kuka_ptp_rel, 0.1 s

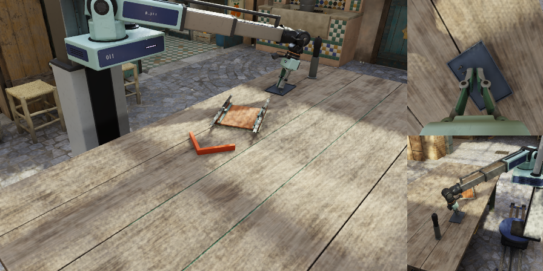R joints -53 79 199 199 -4 -98 -12, 527 595 29, -15 -31 -94, -90 43 0, 6. Torso joints 680. Base. Camera 1292 -750 610, -60 63 -50, 73 68 0

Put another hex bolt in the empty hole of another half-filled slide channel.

PTP_REL {A1 -0.36, A2 0.01, A3 -0.7, A4 -0.7, A5 -1.34, A6 0.39, A7 -3.35}
GRIP(5.6)
